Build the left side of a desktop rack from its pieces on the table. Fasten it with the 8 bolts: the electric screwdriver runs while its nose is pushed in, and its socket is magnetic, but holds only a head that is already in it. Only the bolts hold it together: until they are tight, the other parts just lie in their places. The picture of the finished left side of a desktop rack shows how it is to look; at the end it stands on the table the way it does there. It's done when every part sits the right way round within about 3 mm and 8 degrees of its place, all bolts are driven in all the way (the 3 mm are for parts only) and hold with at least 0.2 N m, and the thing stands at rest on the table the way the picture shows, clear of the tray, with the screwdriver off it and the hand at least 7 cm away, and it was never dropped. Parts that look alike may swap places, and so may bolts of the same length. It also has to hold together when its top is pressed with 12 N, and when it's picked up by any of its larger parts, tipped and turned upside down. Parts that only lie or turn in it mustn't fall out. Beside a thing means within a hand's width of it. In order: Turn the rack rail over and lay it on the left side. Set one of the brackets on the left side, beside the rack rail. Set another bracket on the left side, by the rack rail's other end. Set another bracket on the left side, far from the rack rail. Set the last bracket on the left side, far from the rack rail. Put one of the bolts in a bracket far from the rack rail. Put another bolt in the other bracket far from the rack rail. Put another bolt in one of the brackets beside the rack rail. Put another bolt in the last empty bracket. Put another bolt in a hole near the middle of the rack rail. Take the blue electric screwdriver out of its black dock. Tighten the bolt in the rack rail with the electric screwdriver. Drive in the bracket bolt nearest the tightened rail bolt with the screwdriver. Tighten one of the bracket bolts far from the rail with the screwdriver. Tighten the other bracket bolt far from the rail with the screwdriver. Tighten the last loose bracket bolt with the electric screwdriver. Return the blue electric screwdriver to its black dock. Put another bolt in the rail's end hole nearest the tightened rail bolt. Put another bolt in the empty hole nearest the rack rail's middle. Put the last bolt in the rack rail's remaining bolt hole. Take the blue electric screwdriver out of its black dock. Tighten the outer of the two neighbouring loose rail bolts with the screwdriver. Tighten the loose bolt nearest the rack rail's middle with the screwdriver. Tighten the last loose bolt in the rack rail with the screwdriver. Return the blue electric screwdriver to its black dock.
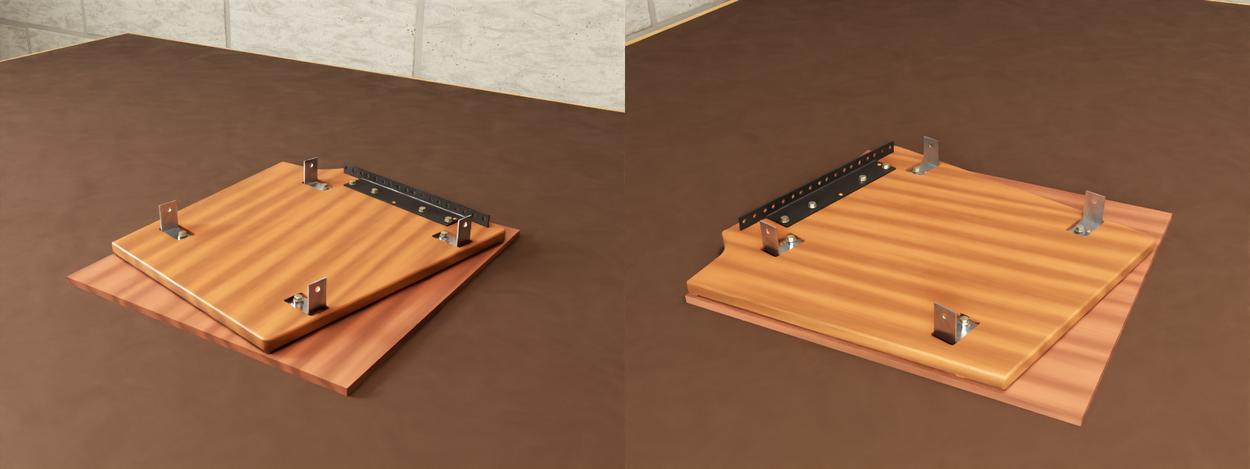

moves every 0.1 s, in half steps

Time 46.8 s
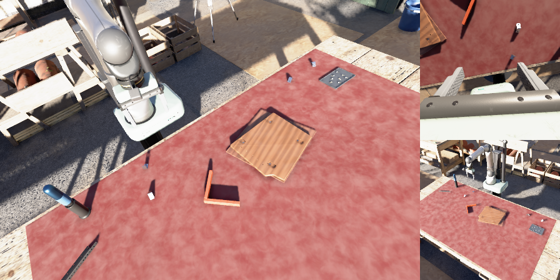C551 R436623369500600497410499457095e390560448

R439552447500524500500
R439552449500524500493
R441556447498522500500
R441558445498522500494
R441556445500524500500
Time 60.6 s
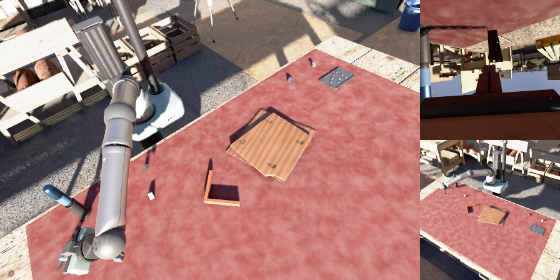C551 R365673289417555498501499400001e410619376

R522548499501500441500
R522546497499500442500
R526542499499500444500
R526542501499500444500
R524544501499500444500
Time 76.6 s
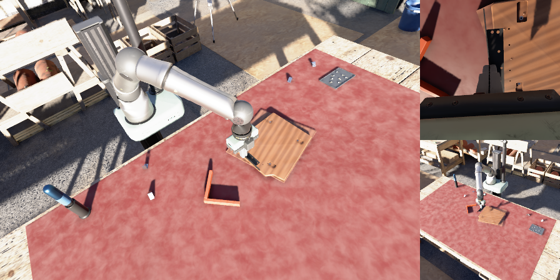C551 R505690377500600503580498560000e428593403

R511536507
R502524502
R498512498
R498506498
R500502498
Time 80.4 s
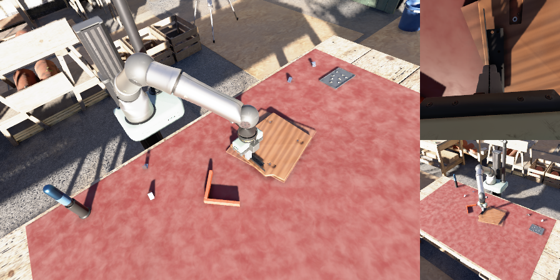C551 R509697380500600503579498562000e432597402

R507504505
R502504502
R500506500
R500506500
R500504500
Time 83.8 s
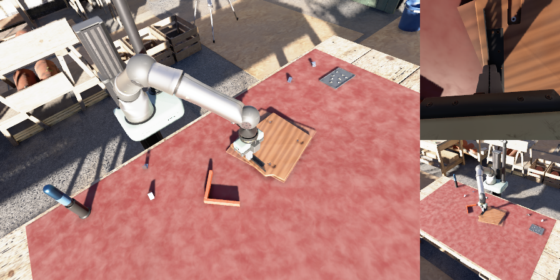C551 R510699380500600503579498562000e433598402

hold
hold
hold
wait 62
R498494500
R498480500
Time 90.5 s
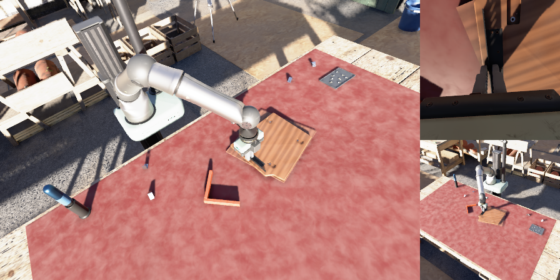C551 R510698380500600503579498562008e433598402

R494462499500504500500
R483442494502518502500
R468440490506532503503
R456464483509544507500
R445492481511554509504
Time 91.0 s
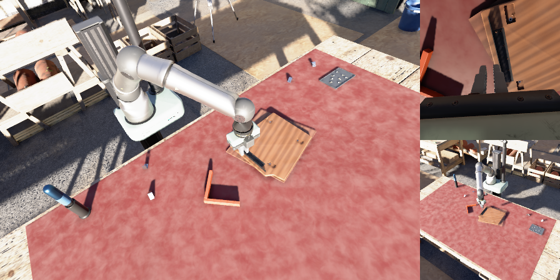C551 R503686378498600507591498542011e428592404

R441500479511558511500
R439500481510558513500
R439500481510558513500
R437502484510556513504
R437500482508556515500
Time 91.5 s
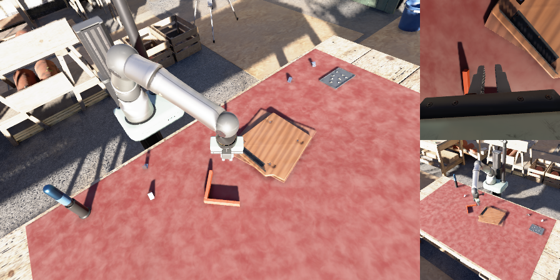C551 R487686374495598519599507488017e421589403

R439498481506556517500
R441498481506556519500
R441498481507556521504
R439498483507556521500
R437498482505554522503
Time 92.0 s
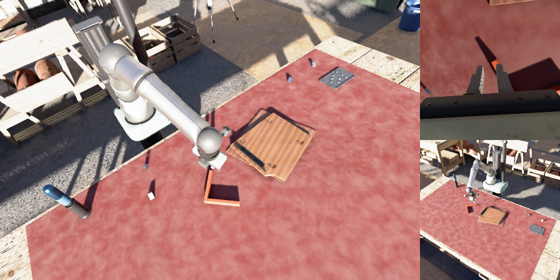C551 R472686368491595529576526440021e417587402

R439500479503554524500
R441502479503554526500
R441502479503552528500
R439502479503552528504
R437502482502552528500
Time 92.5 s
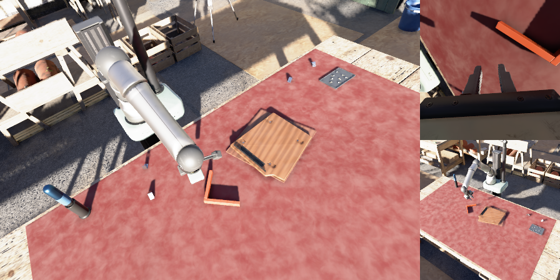C551 R456686362485591538528541413028e415588399

R437502484502552530500
R439502483502550532500
R441504479500550532504
R443502479498548532500
R443500479498548534500
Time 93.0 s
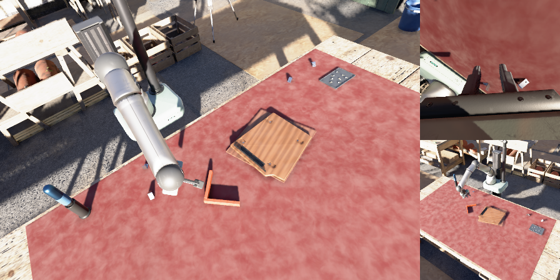C551 R439687356480586547471541413032e414591396

R443498481499548536500
R441498483499546538504
R441500483499544538500e510520485
R441502481497544539500
R439500479495544541500
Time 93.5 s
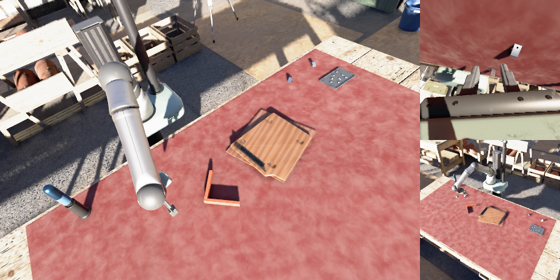C551 R422687350473578556425520437036e415596391

R443506481497540539504
R458524489498528529500
R473538495498518518500
R488534498
R496526499500502502500
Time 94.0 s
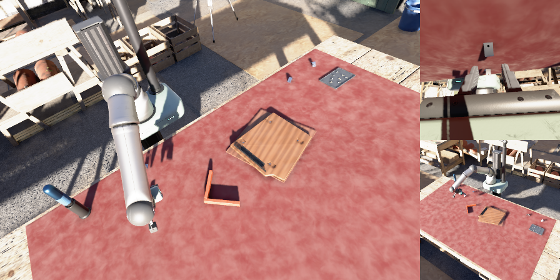C551 R412694347470573562410499457040e416603386

R500516500
R500510500
hold
hold
hold
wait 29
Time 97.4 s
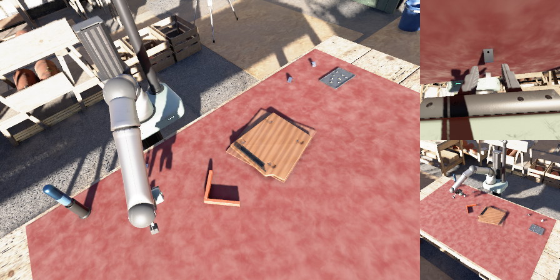C551 R411696347470573562410499457040e416605385

R500508500500500500497
R500522500
R500528500500500500497
R500522500
R500516500500500500497
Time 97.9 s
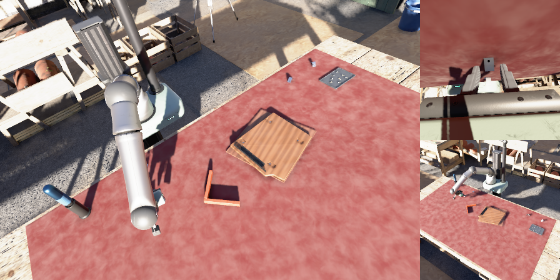C551 R411701347470573562410499457035e416607384

R502512500
R502508500498500500497
hold
hold
R500500500500502500497
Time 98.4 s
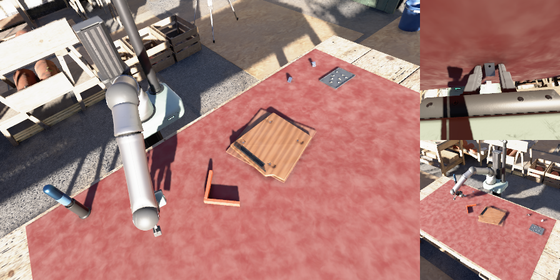C551 R412703347470573561410499457029e417608384

hold
R500500500500500500497
hold
R500500500500500500497
hold
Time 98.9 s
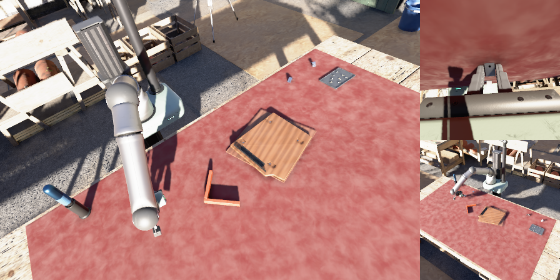C551 R412703347470573561410499457020e417608384

R500500500500500500497
hold
R500500500500500500497
hold
hold
hold
R500500500500500500497
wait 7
R500498500500498500500
R500492500496490497500
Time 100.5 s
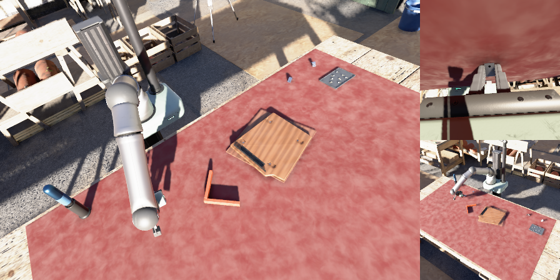C551 R412703347470573561410499457016e417608384

R502484500489482491500
R500476500484474488500
R500474498482466486500
R502478498488462481500
R502482500497462474500
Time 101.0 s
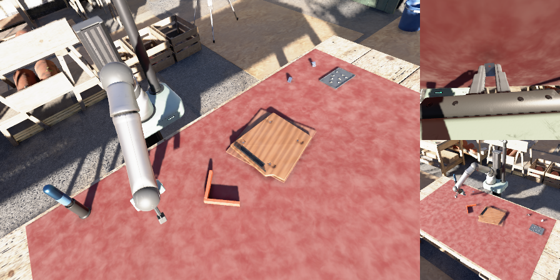C551 R412697347466584543425503434016e416595393

R498490500507464463500
R498498502517464456500
R498502502520466453500
R500502502520466451500
R500500502518464449500
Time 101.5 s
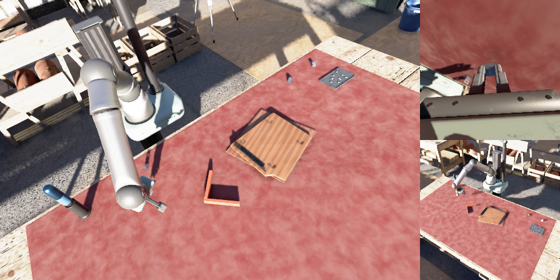C551 R413696348487588546459538417016e403591391

R500500502516464450500
R500500502512466448500
R500502500509466446500
R500502502507466447500
R498502502505466445500
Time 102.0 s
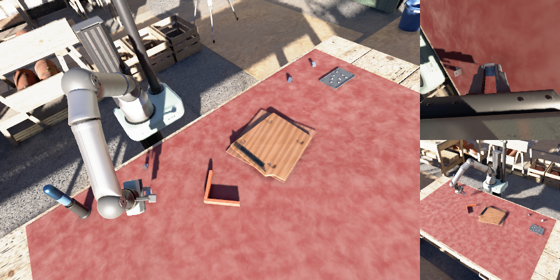C551 R413695349512582556513554417016e388594386

R498500502503468445500
R500500502501470445500
R500502502499470444500
R498504502497470442500
R498502502495472442500
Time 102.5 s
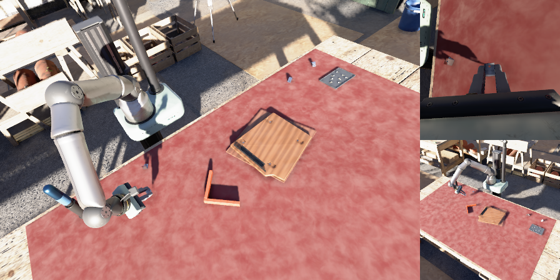C551 R413694350535569563561534429016e373600382

R499500504493474444500
R500500502492480451500
R500502500493484459500e469524492
R500510500495490474500
R500516500
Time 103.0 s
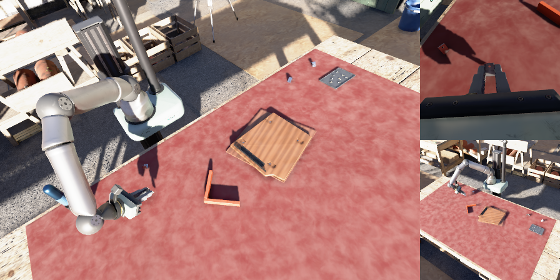C551 R412695351549556567581499441016e363607379

R496516497500500498500
R493514491
R493514489
R495516491
R495514495
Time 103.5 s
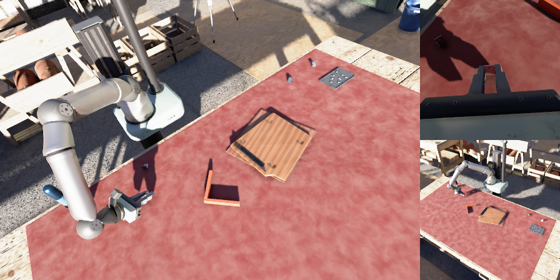C551 R411699349550555567581499441016e362611377

R498510496
hold
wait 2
R500502500
hold
hold
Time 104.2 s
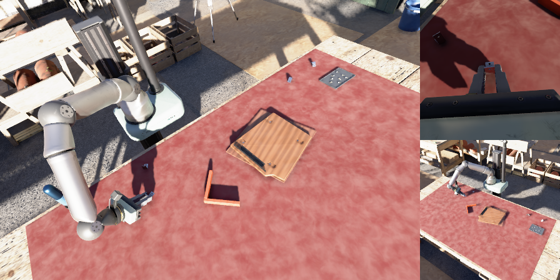C551 R410700348550555567581499441016e362612377

R500502500500500500514
hold
hold
hold
hold
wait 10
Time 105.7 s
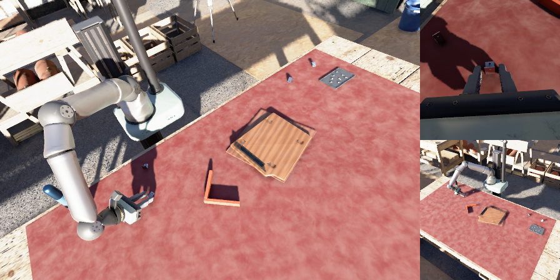C551 R410700348550555567581499441030e362612377

R500484502
R500466502500500502500
R500454500500508514500
R500452498498520531500
R500466498497528543500
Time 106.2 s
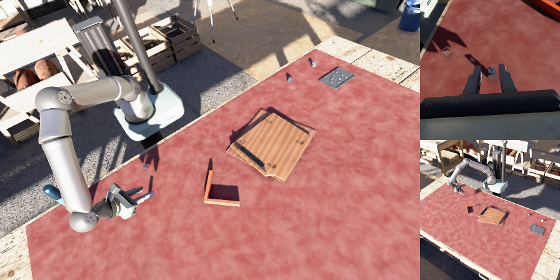C551 R410690348547563561574510433030e365602381

R500488498496534549500
R500500498496538549500
R500500500494540547500
R500502498492542545500
R500500500489544544500
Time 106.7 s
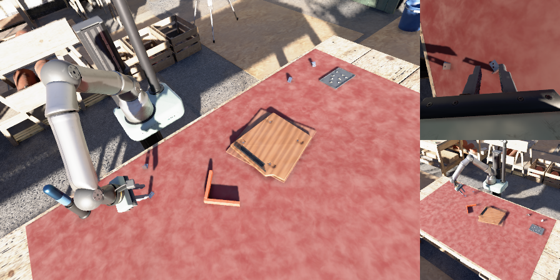C551 R411691347534585541533531411030e376588391

R500500500489546540500
R500502500487548538500
R498502498484550536500
R500500498482550533500
R500500498482552531500
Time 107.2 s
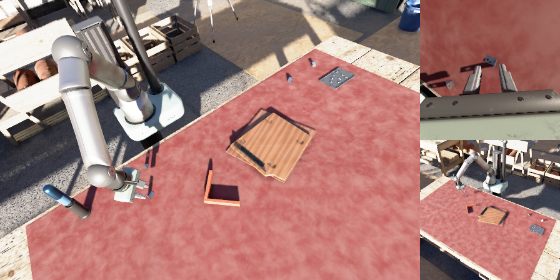C551 R411692346516597516478519404030e387577403

R500498500481552529500
R500498500481546523500
R500500500482540516500
R498506498487528512500
R500512500493516507500
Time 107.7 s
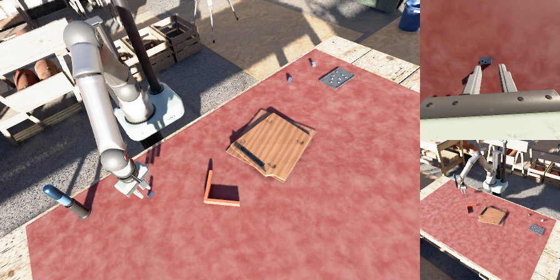C551 R411692345502600498444499417030e395572412

R500514500
R500510500
hold
R500502500
hold
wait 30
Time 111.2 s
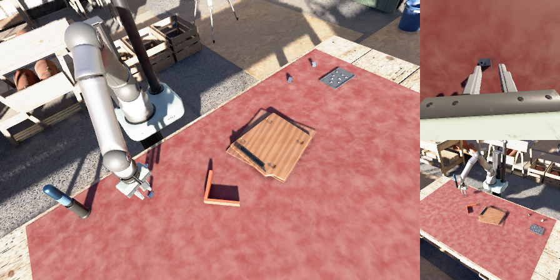C551 R411694345502600497442499418030e396573411

R500506500500500500486
R498520498
R498528498500498500500
R498526498
R498520498
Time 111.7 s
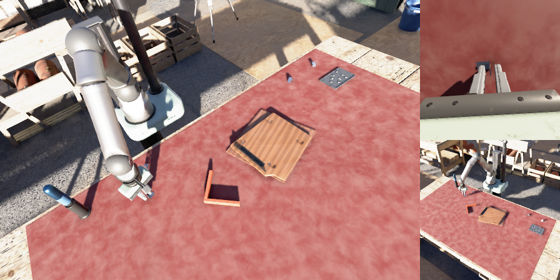C551 R410700345502600497443499418016e397575408

R498512498
R500506500498500500503
hold
R500502500500500500496
R500500500500500500481
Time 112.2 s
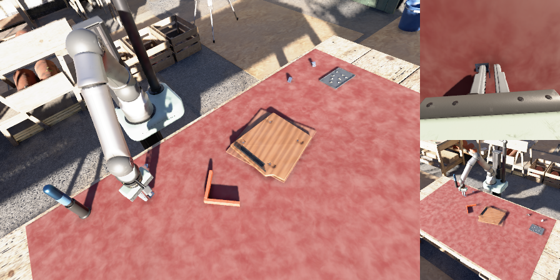C551 R410701345502600497443498418001e397576407

hold
hold
hold
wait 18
R500488500
R502468500
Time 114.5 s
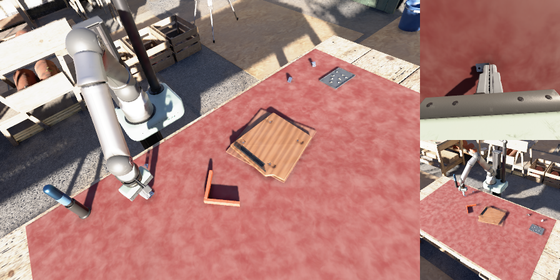C551 R410699345502600497443498418000e397575408

R512446502500496500500
R529432504502492500500
R554444509502484498500
R579472516502478498500
R595492516502474498500
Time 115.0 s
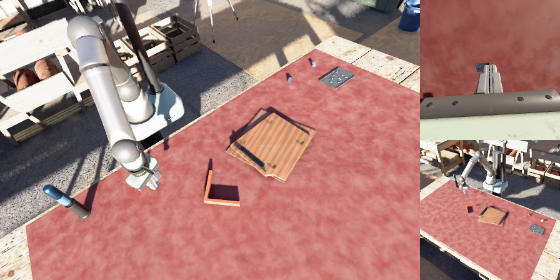C551 R424687348503600498455499411000e398571415

R598500514502472498500
R597500516502472498500
R599498518501472496500
R599498516501472496500
R598498512501472496500
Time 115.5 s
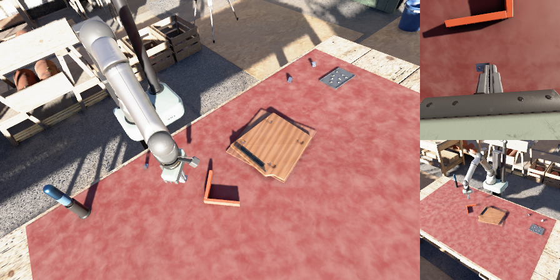C551 R452686353506600501481502402000e406574413

R598500512500474496500
R597502514500474496500
R595502518501472496500
R593500519501472496500
R593498521500472496500
